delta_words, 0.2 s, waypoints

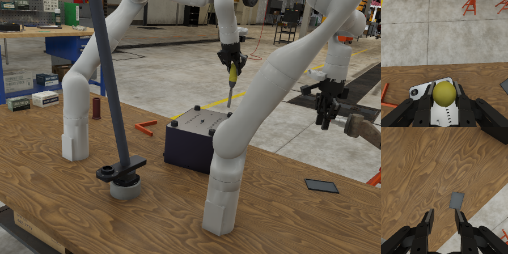R 474 335 1073, 0 100 0, -5 0 100, 41. L 210 258 1438, 29 87 40, 80 1 -60, 34. Camera 627, 3 35 94, 100 -10 0

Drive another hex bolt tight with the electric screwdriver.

R right 0 tipaway 0 L right 12 down 7 near 5 tipaway 0 close 33
